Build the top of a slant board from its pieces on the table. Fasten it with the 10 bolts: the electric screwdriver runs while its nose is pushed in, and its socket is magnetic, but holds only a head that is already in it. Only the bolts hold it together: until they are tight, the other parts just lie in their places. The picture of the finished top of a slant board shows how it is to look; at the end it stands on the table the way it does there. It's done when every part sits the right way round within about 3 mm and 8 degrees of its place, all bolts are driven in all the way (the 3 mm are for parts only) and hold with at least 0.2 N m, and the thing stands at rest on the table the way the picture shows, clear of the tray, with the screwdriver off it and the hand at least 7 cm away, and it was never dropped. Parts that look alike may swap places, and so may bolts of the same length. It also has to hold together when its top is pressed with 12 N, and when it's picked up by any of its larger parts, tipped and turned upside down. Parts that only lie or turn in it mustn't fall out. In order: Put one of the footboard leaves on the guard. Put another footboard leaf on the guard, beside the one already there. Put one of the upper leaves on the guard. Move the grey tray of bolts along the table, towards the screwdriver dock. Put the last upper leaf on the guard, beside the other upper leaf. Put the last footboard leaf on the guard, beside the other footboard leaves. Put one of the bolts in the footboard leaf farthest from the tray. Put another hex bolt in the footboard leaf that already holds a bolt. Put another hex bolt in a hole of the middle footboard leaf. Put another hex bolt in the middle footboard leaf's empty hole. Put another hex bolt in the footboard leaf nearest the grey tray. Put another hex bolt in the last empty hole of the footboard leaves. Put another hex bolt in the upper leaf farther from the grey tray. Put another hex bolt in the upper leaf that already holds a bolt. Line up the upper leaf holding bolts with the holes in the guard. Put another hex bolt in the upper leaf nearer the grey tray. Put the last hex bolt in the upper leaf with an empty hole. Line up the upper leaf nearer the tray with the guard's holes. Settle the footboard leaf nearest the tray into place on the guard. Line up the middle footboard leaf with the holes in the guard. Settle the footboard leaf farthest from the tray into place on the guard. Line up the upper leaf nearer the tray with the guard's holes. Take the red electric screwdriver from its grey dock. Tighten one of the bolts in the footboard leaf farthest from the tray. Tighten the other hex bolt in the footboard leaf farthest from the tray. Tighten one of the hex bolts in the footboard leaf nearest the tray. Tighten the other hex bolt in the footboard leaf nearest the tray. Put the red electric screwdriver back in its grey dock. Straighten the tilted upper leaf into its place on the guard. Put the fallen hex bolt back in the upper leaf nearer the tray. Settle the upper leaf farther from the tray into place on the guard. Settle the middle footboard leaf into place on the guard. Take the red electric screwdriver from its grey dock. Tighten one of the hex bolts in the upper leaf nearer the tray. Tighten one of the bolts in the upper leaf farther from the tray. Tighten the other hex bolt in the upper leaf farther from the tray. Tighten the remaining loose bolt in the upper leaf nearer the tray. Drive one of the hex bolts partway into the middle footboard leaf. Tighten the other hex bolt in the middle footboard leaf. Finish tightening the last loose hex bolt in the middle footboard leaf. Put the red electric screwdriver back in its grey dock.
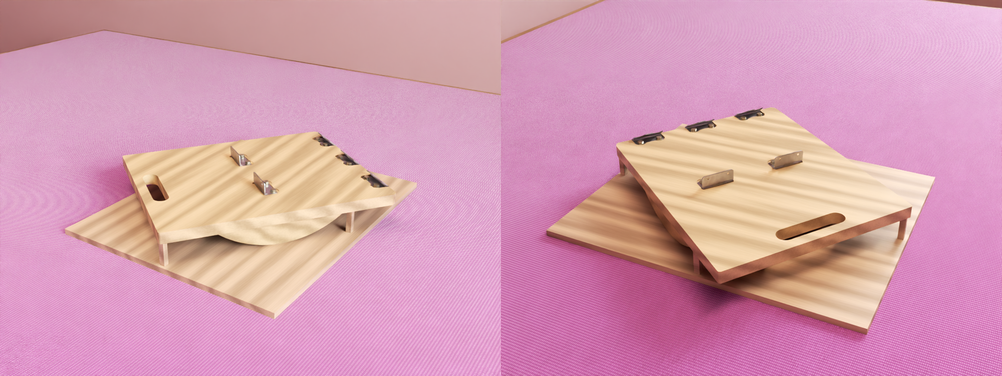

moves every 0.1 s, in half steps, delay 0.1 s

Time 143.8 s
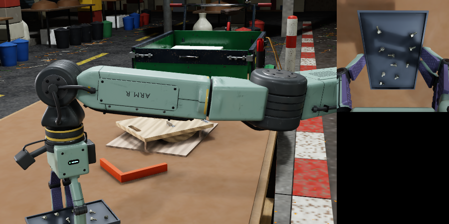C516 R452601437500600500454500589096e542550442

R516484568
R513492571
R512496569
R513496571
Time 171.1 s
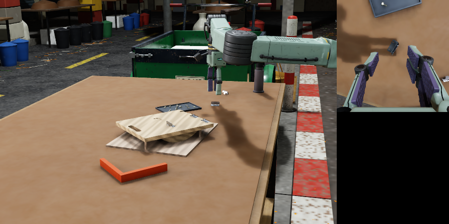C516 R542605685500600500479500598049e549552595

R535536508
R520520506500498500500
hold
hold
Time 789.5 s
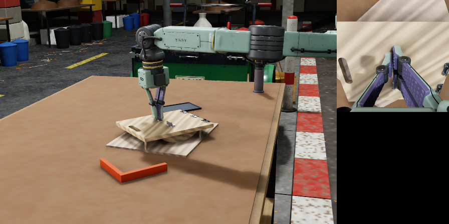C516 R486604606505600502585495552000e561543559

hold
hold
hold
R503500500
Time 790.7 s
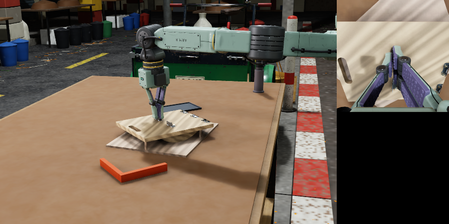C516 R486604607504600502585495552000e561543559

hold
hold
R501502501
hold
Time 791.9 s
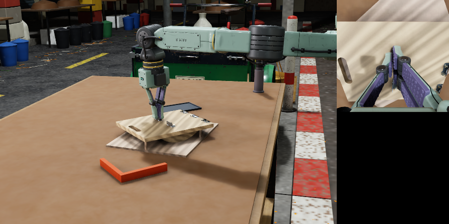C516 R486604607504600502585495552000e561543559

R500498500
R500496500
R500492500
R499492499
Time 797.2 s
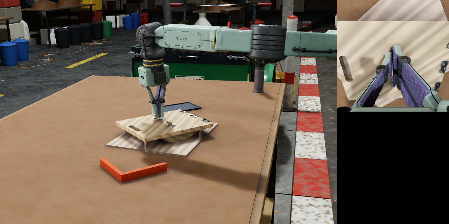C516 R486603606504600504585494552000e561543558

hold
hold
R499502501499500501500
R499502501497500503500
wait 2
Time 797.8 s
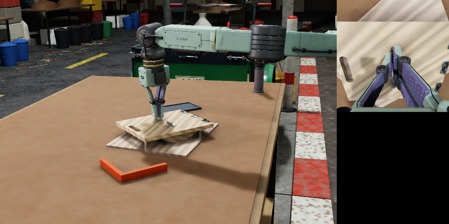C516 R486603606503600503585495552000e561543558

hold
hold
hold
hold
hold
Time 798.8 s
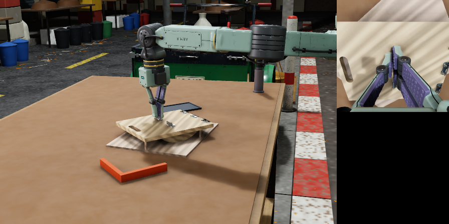C516 R486604606503600503585496552000e561543558

hold
hold
hold
hold
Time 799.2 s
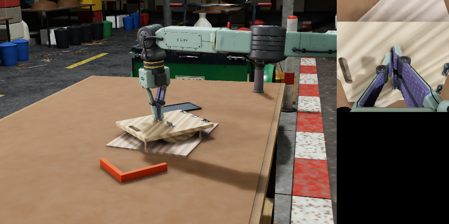C516 R486604606503600503585496552000e561543558

hold
hold
R500500500500500500514
R500500500500500500503
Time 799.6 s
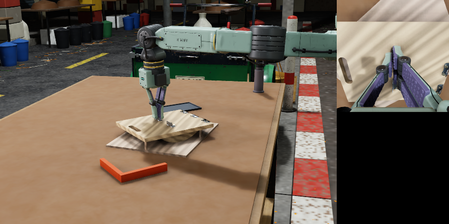C516 R486604606503600503585496552000e561543558

hold
hold
hold
R500494500
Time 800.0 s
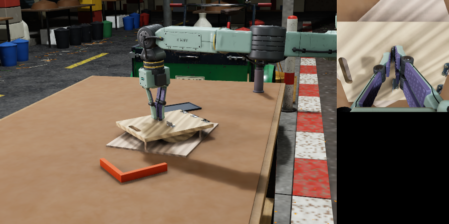C516 R486604606503600503585496552008e561543558

R500488500500500500536
R501482499
R501482499500500500540
R501486499500500500540
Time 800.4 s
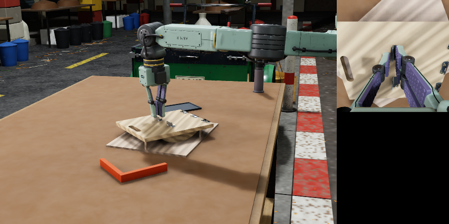C516 R486602606503600503585496552014e562542558

R500492500500500500535
R500496500
hold
hold
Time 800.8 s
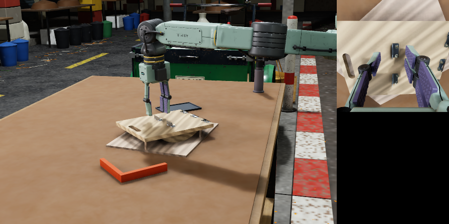C516 R486600606503600503585496552050e562541558

hold
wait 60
R503494500500496500460
R510484504500488500460
R520478512500474500460
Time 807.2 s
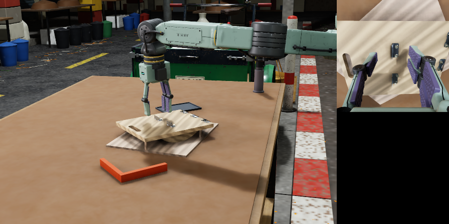C516 R487600606503600503585496553058e562541557

R537484520497454500460
R549494530497438500468
R555498533499430501500
R555498536500428500500
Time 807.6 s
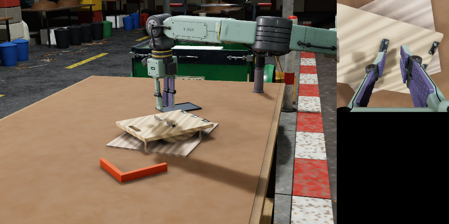C516 R493596610501600502565497576023e565537554

R552500536499428499500
R550502540499426499500
R549500542499428499500
R548496543499426499500
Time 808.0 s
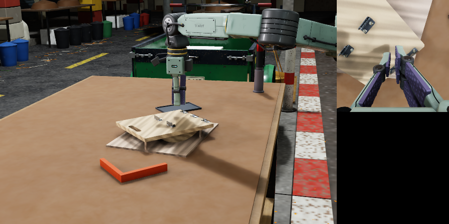C516 R505596618499600502519498598008e567532552

R545496540499428499500
R543504536499432499500
R536518532499440499500
R527530524499456499500
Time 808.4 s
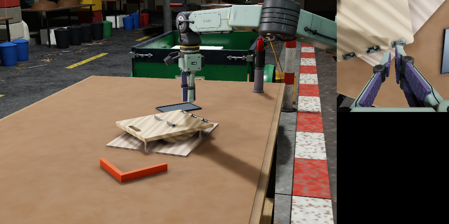C516 R514596627499600500467500594008e568527554

R513536513501476499500
R503532503
R500518500
hold
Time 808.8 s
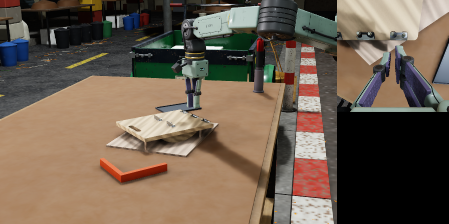C516 R518603630500600500448500585008e567528555

hold
hold
hold
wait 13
R500506500
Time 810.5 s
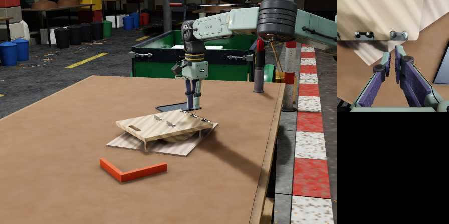C516 R518603630500600500448500585008e567528555

R500514500
R497518500
R496516499
R494510497
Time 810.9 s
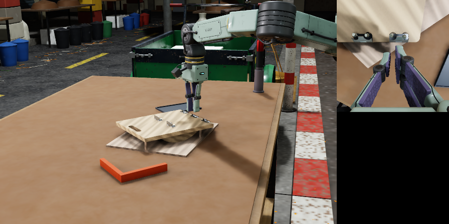C516 R517606630500600500448500585008e566529555

R494504497
R494500497
R496500499
R499500499500500500512
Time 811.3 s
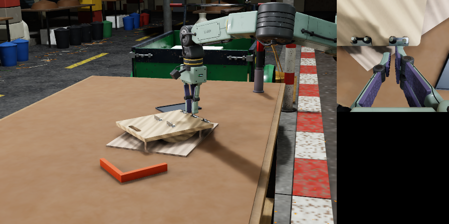C516 R516607629500600500448500585008e566530555

R503500500
R506494503
R503482506
R484476498500500500521
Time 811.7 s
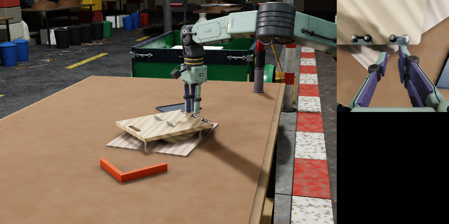C516 R517606630500600500448500586020e566530555

R449484485
R438496482
R461510488
R489514497
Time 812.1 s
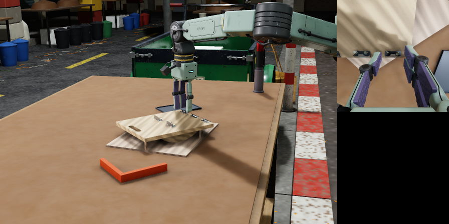C516 R508604627500600500448500585042e565530557

hold
hold
hold
hold
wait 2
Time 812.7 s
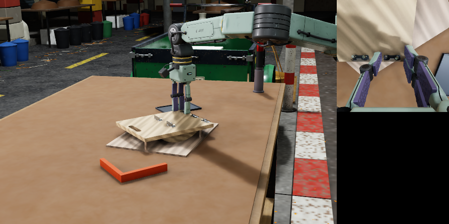C516 R507605627500600500448500586042e564531558

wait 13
R500500497
hold
hold
hold
hold
hold
hold
hold
hold
R500500500500500500480
hold
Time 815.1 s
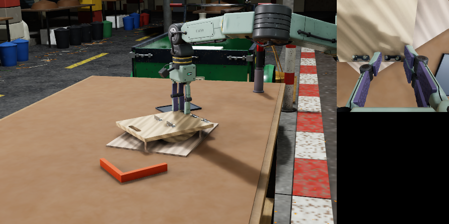C516 R507605627500600500448500586042e564531557

hold
hold
hold
hold
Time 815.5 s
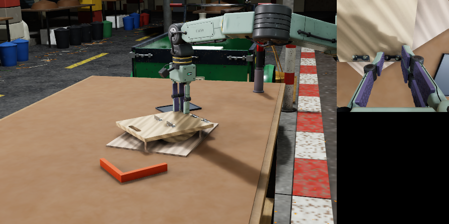C516 R507605627500600500448500586032e564531557

hold
hold
R499500499
hold
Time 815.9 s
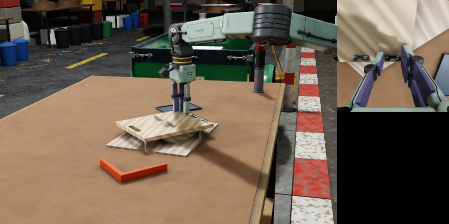C516 R507605627500600500448500586031e564531557

hold
hold
hold
hold
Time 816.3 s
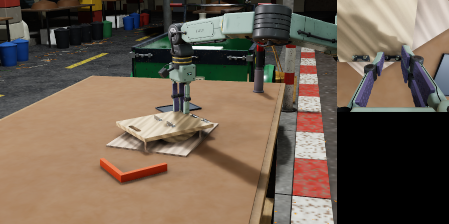C516 R507605627500600500448500586031e564531557

hold
hold
hold
R500498500
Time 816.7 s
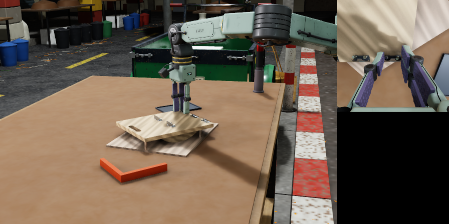C516 R507605627500600500448500586031e564531557

R500496500
R500494500
R500492500
R500492500
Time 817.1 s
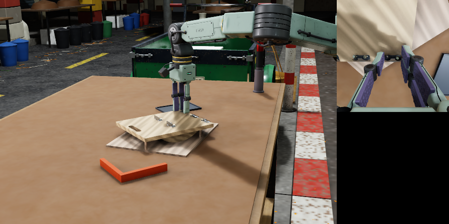C516 R507604627500600500448500585031e564531557

hold
hold
hold
hold
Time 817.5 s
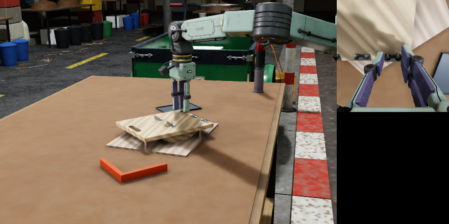C516 R507603627500600500448500585031e564530557

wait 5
R501500501501500499500
R501500501503500497500
hold
hold
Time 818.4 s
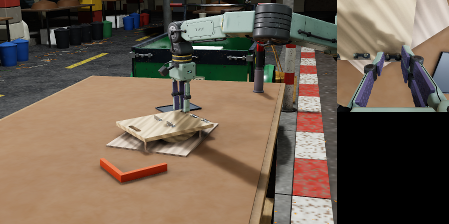C516 R508604627501600501448499586031e564530557

R499500499
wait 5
R500500500499500501500
R499500499499500504500
hold
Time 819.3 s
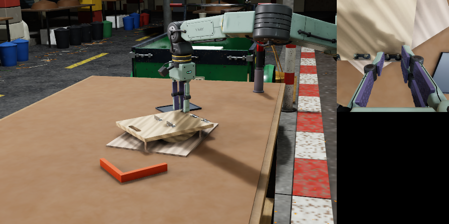C516 R507604627501600501448499585031e564530557

hold
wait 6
R501502501499500499500
R500502503497500497500
hold
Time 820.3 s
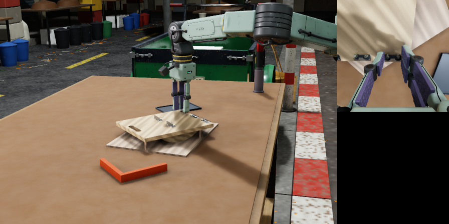C516 R507604627500600501448499586031e565530557

R500500503499500499500
hold
hold
hold
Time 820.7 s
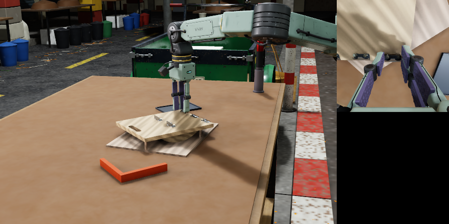C516 R507604627501600499448501586031e564530558

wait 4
R501498499500500503500
R501498499499500504500
R501498499499500504500
hold
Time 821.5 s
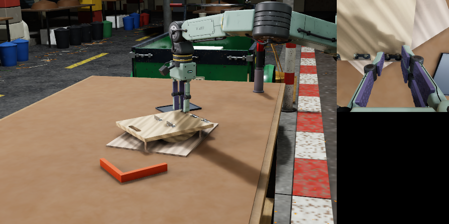C516 R508603627499600499448500585031e564530558

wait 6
R499502499
R499508499
R499510499
hold
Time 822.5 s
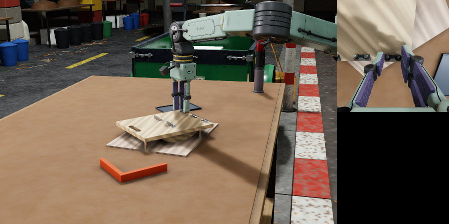C516 R507604627498600499448500585031e564530558

R500504500
hold
hold
hold
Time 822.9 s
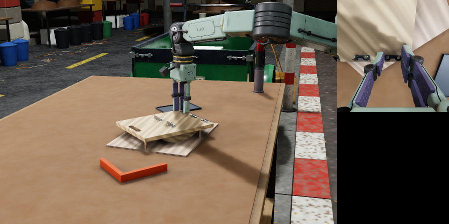C516 R507605627498600499448500585031e564530558

hold
hold
hold
R500502500
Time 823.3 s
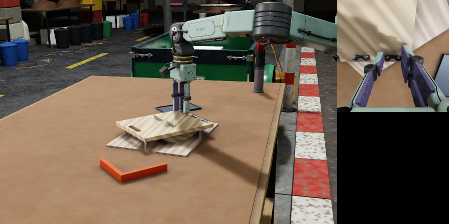C516 R507605627498600499448500585031e564530558

R500500500
R500498500
R500494500
hold
